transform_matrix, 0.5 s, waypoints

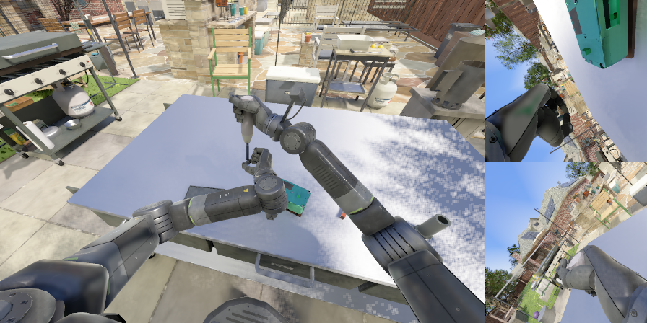R 549 185 355, -17 98 6, 99 17 3, 0, tips 37 65 102, 19 34 73, 5 33 73, -8 27 69, -21 27 69. L 540 120 157, 48 83 -29, -85 53 9, 0, tips 18 -39 106, 19 -51 108, 7 -44 66, -10 -42 58, -22 -41 53. Base. Head 14 41. Camera 107 21 597, 68 18 -71, 24 -97 -2
right matrix: -0.018 0.985 -0.169 0.549 -0.064 0.168 0.984 0.185 0.998 0.028 0.060 0.355; gripper: 0.000; thumb: 0.037 0.065 0.102; index: 0.019 0.034 0.073; middle: 0.005 0.033 0.073; ring: -0.008 0.027 0.069; little: -0.021 0.027 0.069
left matrix: -0.224 -0.846 0.484 0.540 -0.202 0.526 0.826 0.120 -0.954 0.087 -0.289 0.157; gripper: 0.000; thumb: 0.018 -0.039 0.106; index: 0.019 -0.051 0.108; middle: 0.007 -0.044 0.066; ring: -0.010 -0.042 0.058; little: -0.022 -0.041 0.053
base: 0.000 0.000 0.000
head: 0.243 0.723

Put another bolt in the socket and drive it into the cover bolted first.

right matrix: -0.018 0.985 -0.169 0.549 -0.057 0.168 0.984 0.185 0.998 0.027 0.053 0.355; thumb: 0.033 0.073 0.097; index: 0.022 0.045 0.053; middle: 0.005 0.043 0.055; ring: -0.010 0.042 0.052; little: -0.022 0.039 0.047
left matrix: -0.224 -0.841 0.492 0.540 -0.200 0.534 0.822 0.120 -0.954 0.086 -0.288 0.155; thumb: 0.018 -0.041 0.105; index: 0.020 -0.048 0.106; ring: -0.010 -0.041 0.059; little: -0.021 -0.040 0.053
base: 0.000 0.001 0.000
head: 0.240 0.724
